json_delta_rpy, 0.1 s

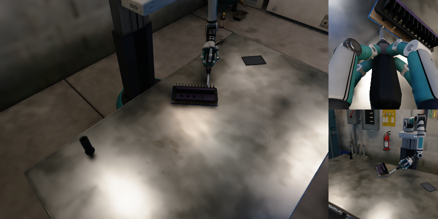R 536 91 95, 50 -69 -52, -86 -43 -25, 26, tips 0 -20 145, 20 -6 145, 12 18 146, -13 18 146, -21 -6 145. Base. Camera 1103 -917 973, -45 47 -76, 73 69 -1

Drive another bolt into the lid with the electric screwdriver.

{"arm": {"position": {"x": 0.1, "y": -0.5, "z": 1.3}, "grip": 0.07}}
